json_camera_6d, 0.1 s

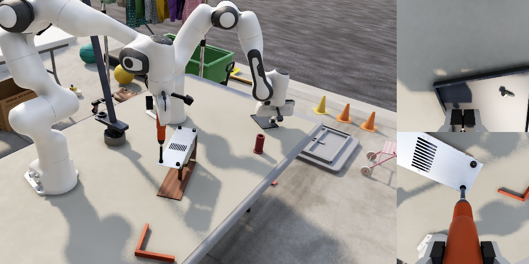R -127 -47 1301, -5 85 53, 20 53 -83, 35. L 397 -61 2007, -6 85 53, -99 2 -14, 2. Camera 1012, 6 -85 -53
{"right": {"position": [-0.127, -0.047, 1.301], "rotation": [0.979, -0.065, 0.195, 0.200, 0.526, -0.827], "gripper": 0.035}, "left": {"position": [0.397, -0.061, 2.007], "rotation": [0.127, 0.534, -0.836, -0.990, 0.017, -0.139], "gripper": 0.002}}

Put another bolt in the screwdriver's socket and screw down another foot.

{"right": {"position": [-0.127, -0.048, 1.301], "rotation": [0.979, -0.065, 0.194, 0.199, 0.525, -0.827], "gripper": 0.000}, "left": {"position": [0.397, -0.066, 2.004], "rotation": [0.126, 0.534, -0.836, -0.990, 0.017, -0.139], "gripper": 0.000}}
